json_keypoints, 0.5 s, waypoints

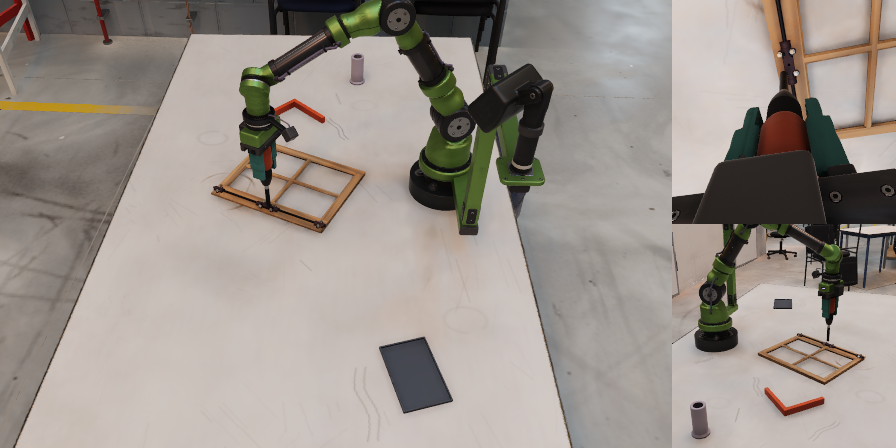R 428 108 141, 0 1 -100, -42 -91 -1, 38. Camera 219 1229 1043, 3 -72 -69, -100 -4 -1
{"arm": {"points": [427.9, 107.1, 261.2, 439.8, 134.0, 141.3, 415.5, 81.7, 141.1]}}

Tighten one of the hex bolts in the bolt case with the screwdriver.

{"arm": {"points": [423.6, 108.5, 257.2, 427.4, 118.4, 137.3, 419.0, 100.3, 137.2]}}
